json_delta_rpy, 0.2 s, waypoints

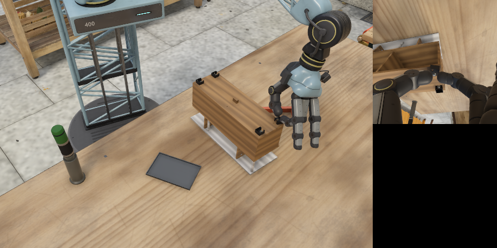R 813 346 942, 0 -29 -96, 100 -2 0, 8, tips 0 -17 158, 30 119 161, 0 14 160, -30 120 161. Base. Camera 1377 -184 1638, -65 28 -71, 39 92 0

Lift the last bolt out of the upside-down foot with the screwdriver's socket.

{"arm": {"position": {"x": -0.1, "y": -0.2, "z": 0.2}, "grip": 0.06, "thumb": {"thumb_x": 0.0, "thumb_y": -0.9, "thumb_z": -0.3}, "index": {"index_x": 0.0, "index_y": 5.0, "index_z": -4.0}, "middle": {"middle_x": 0.0, "middle_y": 0.7, "middle_z": 0.0}, "ring": {"ring_x": 0.0, "ring_y": 3.6, "ring_z": -3.8}}, "base": {"forward": 0.0, "left": 0.1, "turn_left": 0.0}}
